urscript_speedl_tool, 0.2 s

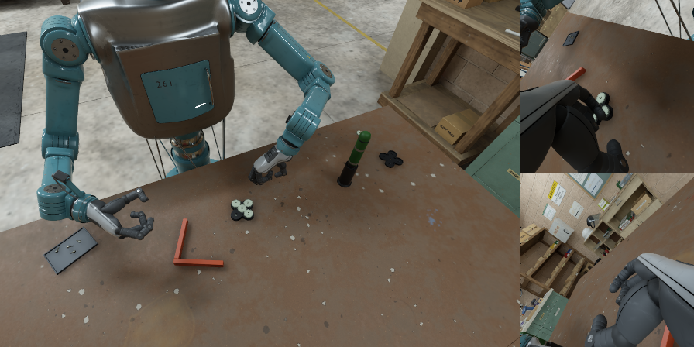R -230 553 322, 90 0 43, 42 17 -89, 25, tips 17 19 107, 16 75 107, 6 44 74. L 49 675 496, 15 99 -4, 93 -13 34, 21, tips 17 -21 107, 17 -72 108, 7 -43 74. Base. Camera 744, 2 79 61, 100 -3 0

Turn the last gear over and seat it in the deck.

speedl(in_tool([0.000, 0.000, 0.000, 0.00, 0.00, 0.00]), a=5) # right
rq_move(189) # right
set_thumb([0.000, 0.000, 0.000]) # right
set_index([0.000, 0.000, 0.000]) # right
set_middle([0.000, 0.000, 0.000]) # right
speedl(in_tool([0.052, 0.162, 0.020, -0.07, 0.03, -1.29]), a=5) # left
rq_move(198) # left
set_thumb([0.000, 0.000, 0.000]) # left
set_index([0.000, 0.000, 0.000]) # left
set_middle([0.000, 0.000, 0.000]) # left
set_base([0.000, 0.000, 0.00])
